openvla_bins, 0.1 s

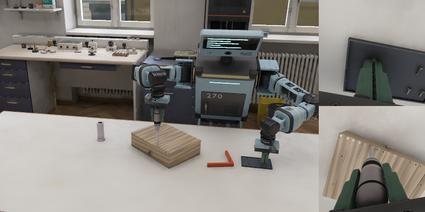R -10 64 1618, -1 93 36, -97 -10 23, 33. L 522 282 1668, 1 90 43, -97 -9 20, 2. Base. Camera 1643, 1 -93 -37

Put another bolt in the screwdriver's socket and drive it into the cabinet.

128 128 128 128 128 128 0 128 128 128 128 128 128 0 128 128 128
